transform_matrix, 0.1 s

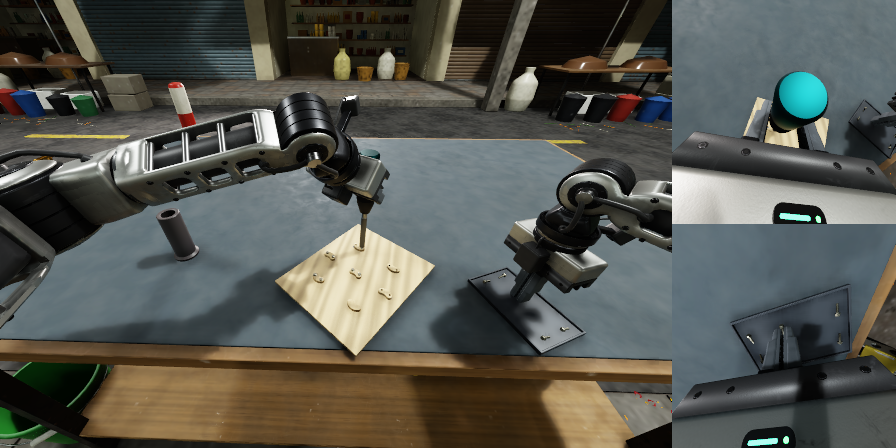R 423 -307 15, 0 0 -100, -95 -30 1, 2. L 531 -34 144, 58 -41 -70, -57 -82 0, 35. Base. Camera 127 4 380, 79 4 -61, 5 -100 0
right matrix: 0.300 -0.954 -0.004 0.423 -0.954 -0.300 -0.004 -0.307 0.002 0.005 -1.000 0.015; gripper: 0.002
left matrix: 0.578 -0.574 0.580 0.531 -0.402 -0.819 -0.410 -0.034 0.710 0.003 -0.704 0.144; gripper: 0.035
base: 0.000 0.000 0.000

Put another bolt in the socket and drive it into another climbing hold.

right matrix: 0.300 -0.954 -0.004 0.423 -0.954 -0.300 -0.004 -0.307 0.003 0.005 -1.000 0.015; gripper: 0.005
left matrix: 0.579 -0.574 0.579 0.530 -0.404 -0.819 -0.408 -0.034 0.709 0.002 -0.705 0.146; gripper: 0.000
